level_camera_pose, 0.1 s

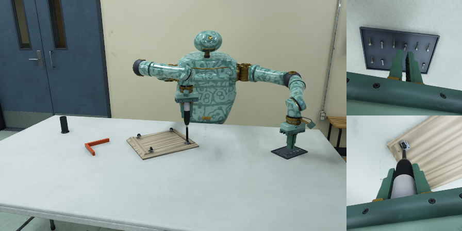R 60 410 1285, 1 100 0, -98 1 -18, 31. L 551 541 1169, 0 100 0, -93 0 -38, 8. Base. Camera 578, -1 30 95, 100 2 0
R515602571501600500402501482031 L638635542500600500407500462008 B500500500

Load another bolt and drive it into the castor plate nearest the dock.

R515603571501600500402501482000 L638635542500600500407500462009
